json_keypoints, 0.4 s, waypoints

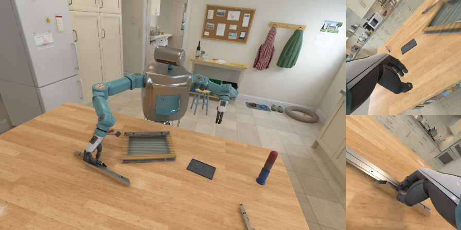R 649 -503 797, 0 0 -100, 66 -75 0, 9, tips 15 36 123, 24 57 126, 6 62 123. L 499 270 911, 0 0 -100, -91 42 0, 30, tips 16 -24 124, 24 -69 125, 7 -70 125. Base. Camera 1419 -348 1501, -83 27 -48, 25 96 10
{"right": {"points": [648.8, -502.7, 916.7, 639.3, -492.1, 796.7, 658.5, -513.8, 796.8], "thumb": [14.7, 35.8, 123.1], "index": [24.4, 57.4, 125.9], "middle": [6.3, 62.2, 122.6]}, "left": {"points": [498.4, 269.5, 1031.5, 475.9, 280.5, 911.5, 521.5, 259.6, 911.5], "thumb": [15.5, -24.4, 124.5], "index": [23.8, -69.5, 125.1], "middle": [6.7, -69.7, 124.9]}, "base": [0.0, 0.0, 0.000]}

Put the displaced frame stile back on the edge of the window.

{"right": {"points": [648.0, -503.9, 911.7, 642.1, -495.8, 791.7, 655.5, -510.7, 791.7], "thumb": [18.2, 50.0, 117.9], "index": [22.1, 47.6, 122.8], "middle": [5.6, 58.2, 120.8]}, "left": {"points": [498.5, 269.6, 1031.5, 475.8, 280.4, 911.5, 521.5, 259.6, 911.5], "thumb": [15.7, -23.8, 124.5], "index": [23.5, -69.1, 124.8], "middle": [6.7, -70.5, 125.0]}, "base": [-0.3, -0.6, -0.001]}
